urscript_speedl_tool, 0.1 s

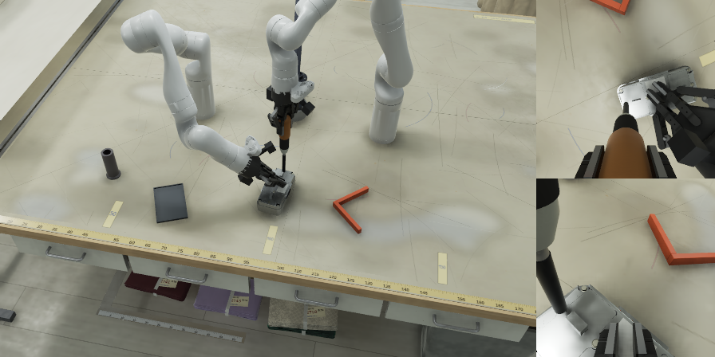R 19 1258 1199, 74 67 9, 30 -21 -93, 12. L 39 1087 1266, 1 100 -1, -60 0 -80, 36. Camera 1328, -1 72 69, 100 1 0

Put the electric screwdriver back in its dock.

speedl(in_tool([0.000, 0.000, 0.000, 0.00, 0.00, 0.00]), a=5) # right
rq_move(219) # right
speedl(in_tool([-0.001, 0.001, -0.050, 0.00, 0.00, 0.00]), a=5) # left
rq_move(254) # left
